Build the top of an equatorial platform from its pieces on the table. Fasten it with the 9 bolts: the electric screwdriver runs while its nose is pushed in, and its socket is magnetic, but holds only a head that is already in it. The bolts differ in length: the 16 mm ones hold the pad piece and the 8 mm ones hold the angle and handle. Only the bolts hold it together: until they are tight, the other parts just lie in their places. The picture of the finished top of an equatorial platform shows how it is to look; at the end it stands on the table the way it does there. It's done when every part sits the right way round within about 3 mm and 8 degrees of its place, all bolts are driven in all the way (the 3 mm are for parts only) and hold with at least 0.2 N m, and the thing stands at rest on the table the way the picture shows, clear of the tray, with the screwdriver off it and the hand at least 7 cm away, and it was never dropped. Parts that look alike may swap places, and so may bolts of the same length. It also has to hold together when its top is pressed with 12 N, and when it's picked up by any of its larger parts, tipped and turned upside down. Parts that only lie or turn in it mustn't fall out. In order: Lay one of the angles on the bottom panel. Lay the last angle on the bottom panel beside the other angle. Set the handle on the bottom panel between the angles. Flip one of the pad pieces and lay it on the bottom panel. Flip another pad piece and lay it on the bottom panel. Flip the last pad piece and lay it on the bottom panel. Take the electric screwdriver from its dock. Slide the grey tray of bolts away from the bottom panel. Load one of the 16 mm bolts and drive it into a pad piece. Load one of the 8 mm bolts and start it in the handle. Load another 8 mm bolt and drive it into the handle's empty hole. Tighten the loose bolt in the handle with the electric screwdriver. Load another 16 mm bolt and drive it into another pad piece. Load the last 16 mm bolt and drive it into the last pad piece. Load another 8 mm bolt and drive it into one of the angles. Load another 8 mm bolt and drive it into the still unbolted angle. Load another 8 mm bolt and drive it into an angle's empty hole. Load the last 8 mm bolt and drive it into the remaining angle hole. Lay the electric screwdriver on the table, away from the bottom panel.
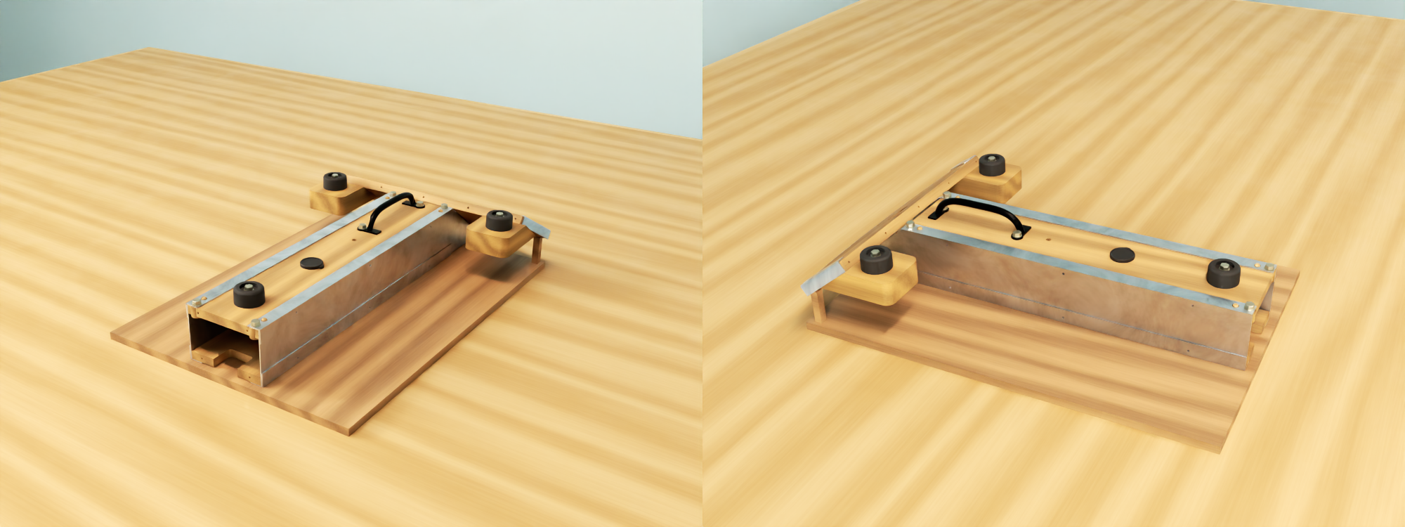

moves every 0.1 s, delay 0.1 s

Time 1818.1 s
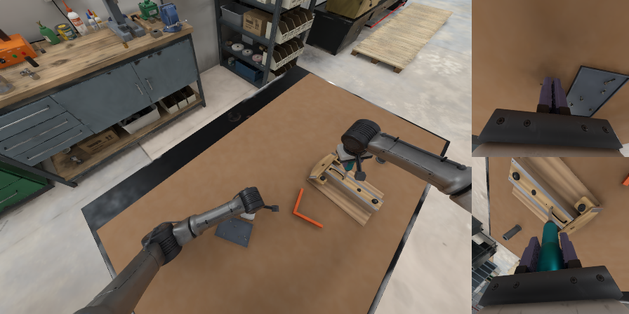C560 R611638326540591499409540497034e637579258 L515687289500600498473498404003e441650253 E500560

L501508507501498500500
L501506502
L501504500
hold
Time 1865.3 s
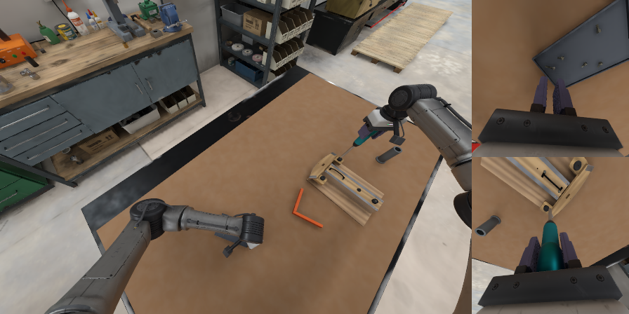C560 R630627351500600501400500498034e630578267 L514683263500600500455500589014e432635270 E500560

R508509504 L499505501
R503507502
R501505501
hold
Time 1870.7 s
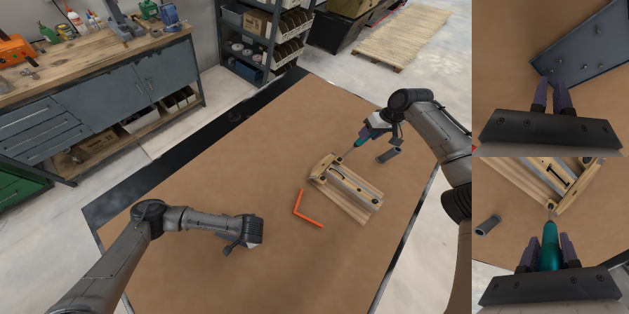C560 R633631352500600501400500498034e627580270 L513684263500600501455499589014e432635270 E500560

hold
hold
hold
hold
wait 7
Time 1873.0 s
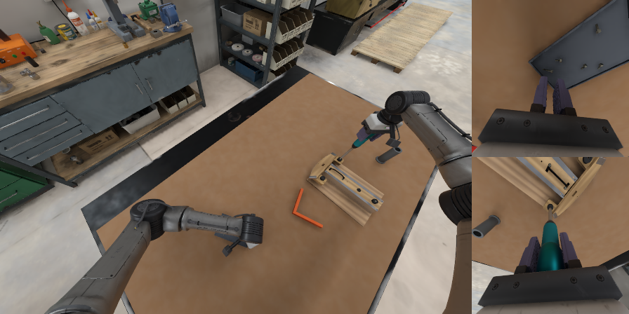C560 R632633352500600501400500498034e627581270 L513684263500600501455499589014e432635270 E500560

hold
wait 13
R500503499
hold
R500504499
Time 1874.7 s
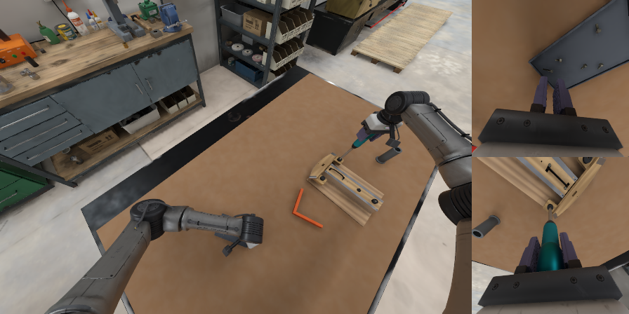C560 R632633352500600501400500498034e627582270 L513684263500600501455499589014e432635270 E500560

R499504499
hold
R499503499
hold
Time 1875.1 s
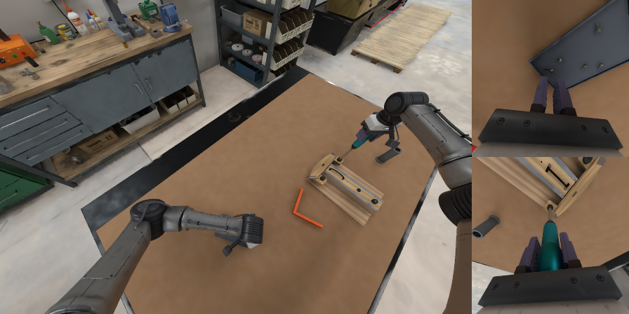C560 R632634352500600501400500498034e627582269 L513685263500600501455499589014e432635270 E500560

hold
hold
hold
hold
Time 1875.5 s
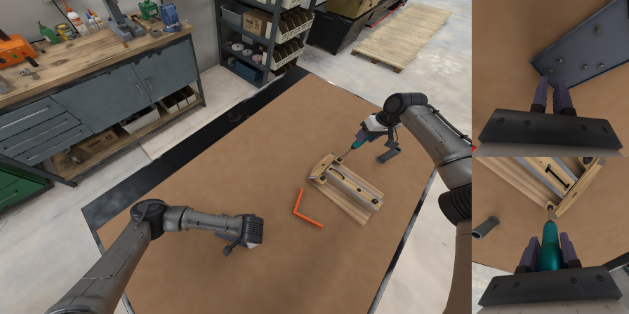C560 R632634352500600501400500498034e627582269 L513684263500600501455499589014e432635270 E500560

hold
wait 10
R500499501
R501499502
R502499503
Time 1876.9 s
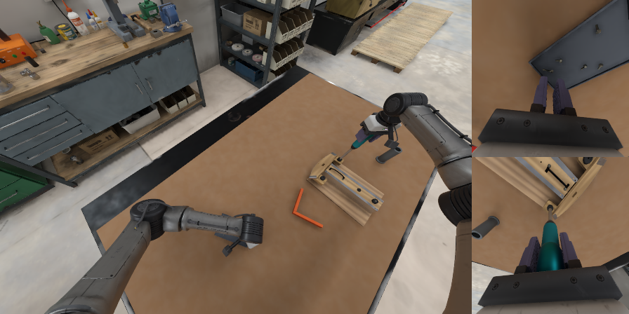C560 R632634352500600501400500498034e627582270 L513684263500600501455499589014e432635270 E500560

R502499503
R501500502
R500502500
R500504500
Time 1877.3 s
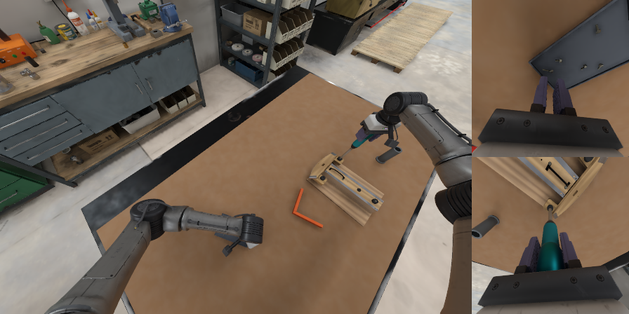C560 R633635353500600501400500498034e626582271 L513684263500600501455499589014e432635270 E500560

R500505500
R500507500
R499508499
R499507499501500500500
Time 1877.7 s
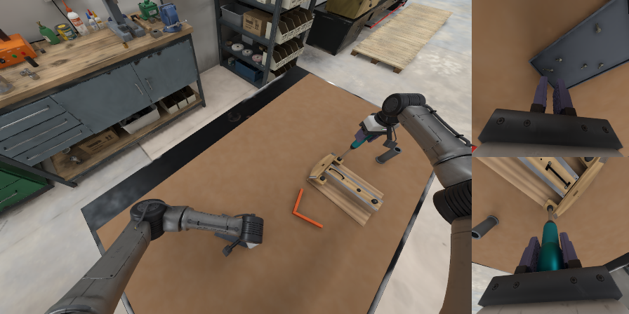C560 R633636353500600501400500498034e626583271 L513685263500600501455499589014e432635270 E500560

hold
R500506499
hold
hold
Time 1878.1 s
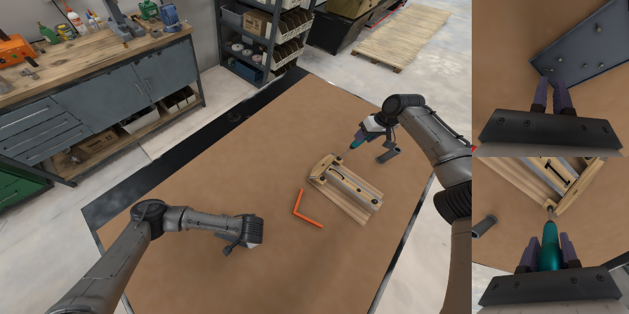C560 R632636353500600502400500498034e626583270 L513685263500600501455499589014e432635270 E500560

hold
hold
hold
hold
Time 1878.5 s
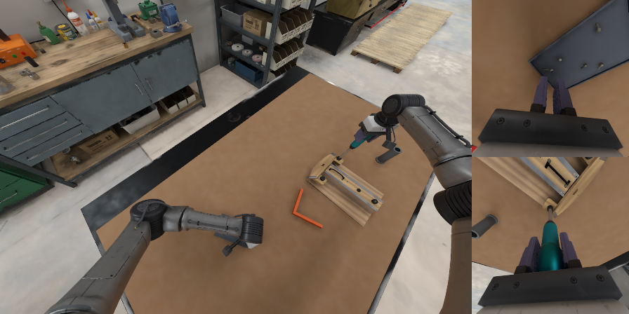C560 R632636353500600502400500498034e626583270 L513685263500600501455499589014e432635270 E500560

hold
hold
hold
hold
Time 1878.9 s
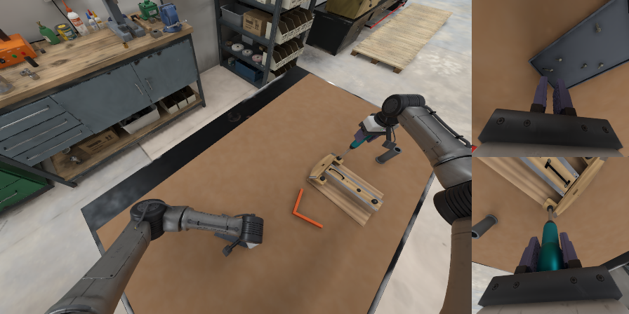C560 R632636353500600502400500498034e626583270 L513685263500600501455499589014e432635270 E500560

hold
hold
hold
hold
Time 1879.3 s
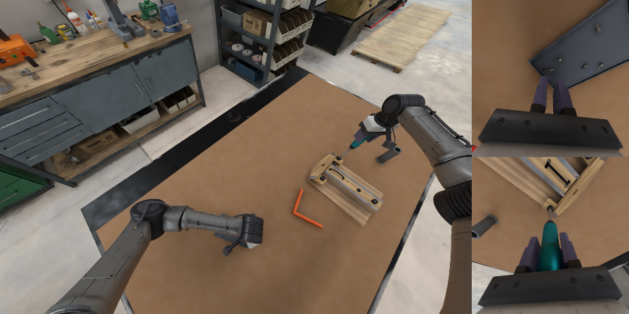C560 R632636353500600502400500498034e626583270 L513684263500600501455499589014e432635270 E500560

hold
hold
hold
hold
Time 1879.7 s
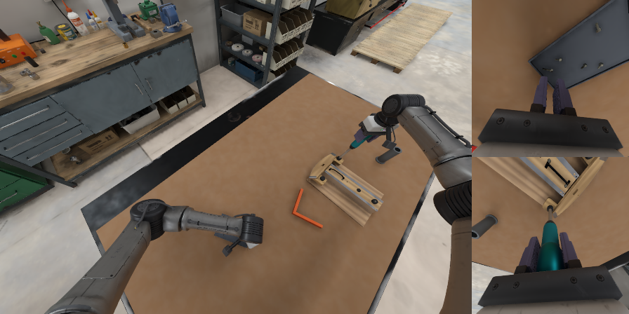C560 R632636353500600502400500498034e626583270 L513684263500600501455499589014e432635270 E500560

R499506497
R500506496
R500506495
R499506495
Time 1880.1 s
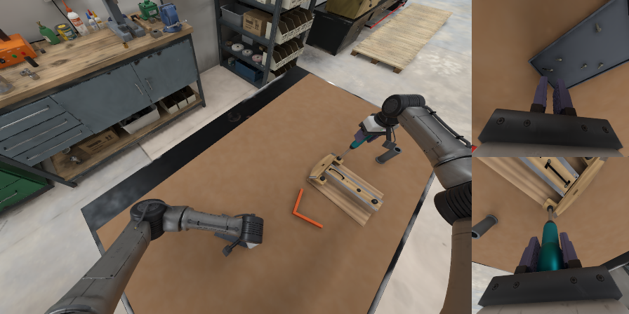C560 R633636353500600502400500498034e627583270 L513684263500600501455499589014e432635270 E500560

R499506496
hold
hold
hold
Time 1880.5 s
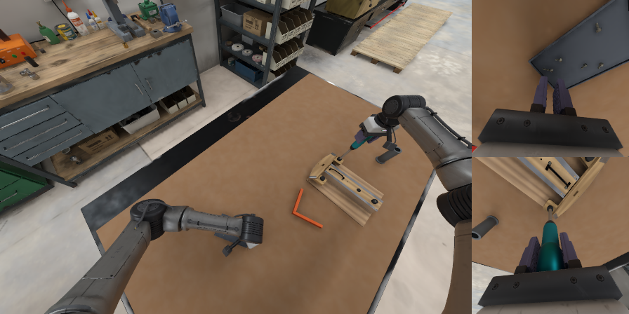C560 R633636352500600502400500498034e627583269 L513684263500600501455499589014e432635270 E500560

hold
hold
hold
hold
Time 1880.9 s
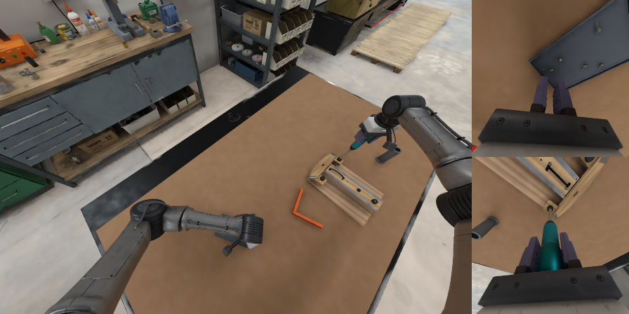C560 R633636352500600502400500498034e627583269 L513684263500600501455499589014e432635270 E500560

hold
hold
hold
hold
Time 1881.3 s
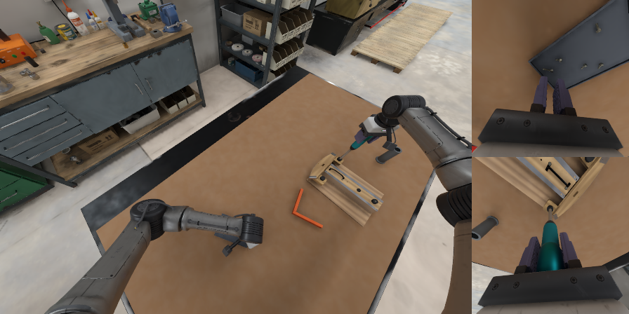C560 R633636352500600502400500498034e627583269 L513684263500600501455499589014e432635270 E500560

hold
hold
hold
hold
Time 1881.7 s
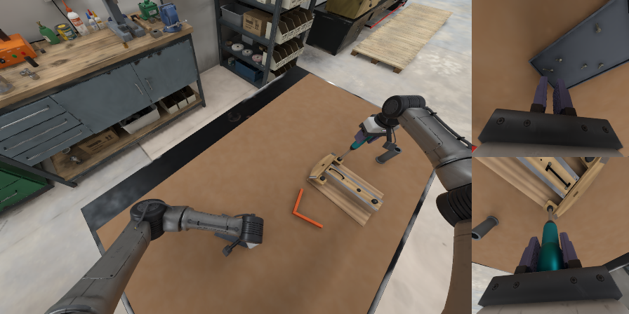C560 R633636352500600502400500498034e627583269 L513684263500600501455499589014e432635270 E500560

hold
hold
hold
hold
